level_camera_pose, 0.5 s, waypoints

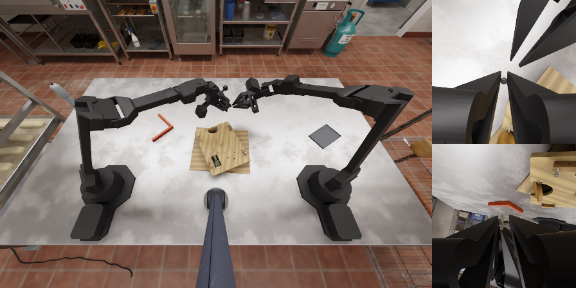R 91 517 520, -85 52 -1, 16 24 -96, 11. L 53 510 515, 51 79 34, 57 -2 -82, 6. Head 0 60. Camera 1412, 0 87 50, 100 0 0
R523629380415552499516524404011 L513628379551579534557498418006 E500500

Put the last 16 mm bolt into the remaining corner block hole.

R528629376421561494537540416011 L502628366541588526556498417000
